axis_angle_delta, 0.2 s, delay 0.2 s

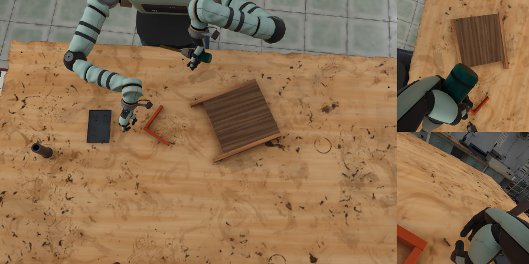R 655 -119 32, 13 16 -98, 78 -63 0, 2, tips 14 28 90, 15 50 92, 5 36 62. L 504 130 327, 83 -40 -39, 30 -27 91, 0, tips 15 -44 99, 20 -44 104, 4 -34 100. Base. Camera 1035 175 1466, -25 -1 -97, -5 100 1

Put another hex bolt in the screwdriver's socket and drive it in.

right position: 0.8 0.7 -2.3; rotation: -0.01 0.03 1.00 5.8; gripper: 0.3; thumb: 0.0 0.0 0.1; index: -0.1 0.0 0.0; middle: 0.0 0.0 0.0
left position: 0.0 0.0 0.1; rotation: 0.23 0.97 -0.07 0.4; thumb: 1.0 -1.6 -1.0; index: -0.4 1.9 -1.0; middle: 0.0 0.1 0.0
